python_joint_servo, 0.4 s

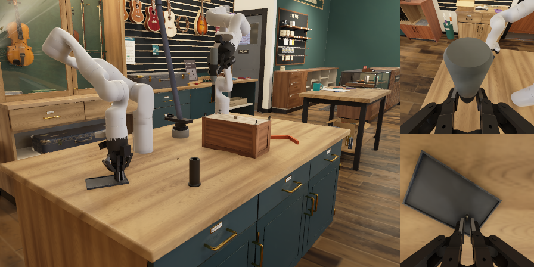R joints -94 61 -67 114 69 59 176, 294 -648 32, 0 0 -100, -7 100 0, 10. L joints 72 23 41 86 -64 53 -106, 411 -221 404, 10 -76 -64, -99 -14 1, 30. Camera 1226 -1304 464, -62 75 -24, 77 64 1
right.servo_j([-1.639, 1.057, -1.165, 1.998, 1.203, 1.033, 3.066])
right.gripper.move(0.010)
left.servo_j([1.256, 0.396, 0.711, 1.492, -1.124, 0.925, -1.855])
left.gripper.move(0.030)

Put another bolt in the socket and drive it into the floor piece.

right.servo_j([-1.634, 1.073, -1.157, 2.004, 1.230, 1.031, 3.053])
right.gripper.move(0.007)
left.servo_j([1.256, 0.395, 0.711, 1.492, -1.124, 0.926, -1.856])
left.gripper.move(0.000)
